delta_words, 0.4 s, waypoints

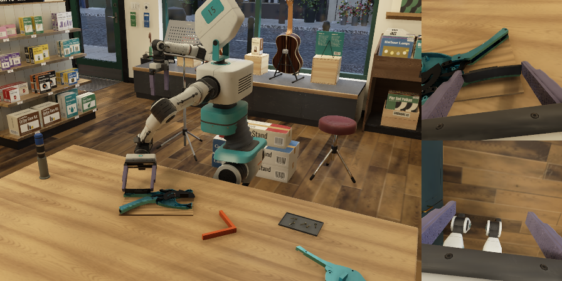R -287 619 2301, 0 100 0, 45 0 89, 128. L -297 831 1518, 2 47 -88, -100 2 -1, 106. Base. Camera 868, 0 37 93, 100 -1 0

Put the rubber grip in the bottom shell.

R down 6 L down 6 close 10
